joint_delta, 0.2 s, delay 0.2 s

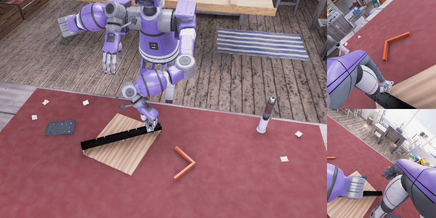R joints 130 31 -68 109 -108 104 -108, 501 -58 402, 0 0 -100, 100 0 0, 96, tips 15 -12 123, 21 106 124, 4 106 125, -13 107 122. L joints 105 13 -92 73 55 -110 138, 566 97 92, 0 0 -100, -18 -98 0, 0, tips 15 -38 124, 16 -56 126, 7 -45 65, -10 -42 57. Torso joints 408. Base. Camera 1419 339 1082, -70 -14 -70, -19 98 -1

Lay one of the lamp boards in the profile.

R499499499500499499501500 L505383488394502518477501t501493498i501508497m500500500r500500500
